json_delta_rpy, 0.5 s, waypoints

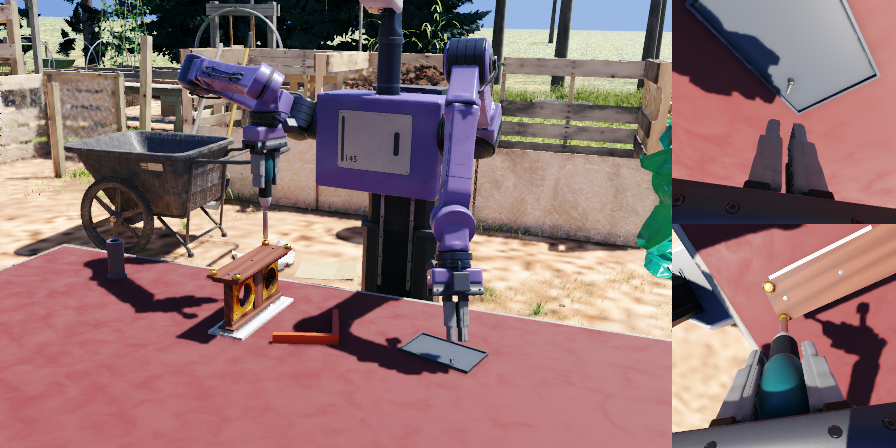R 417 -135 279, 0 0 -100, 98 -18 0, 35. L 535 356 66, 34 21 -91, -53 85 0, 11. Base. Camera 1642 650 593, -86 -43 -27, -45 89 2

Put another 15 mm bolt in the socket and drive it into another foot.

{"right": {"position": {"x": -0.3, "y": 0.2, "z": -5.1}, "rotation": {"roll": -0.1, "pitch": 0.0, "yaw": 0.0}, "grip": 0.26}, "left": {"position": {"x": -0.3, "y": 0.1, "z": 0.1}}}
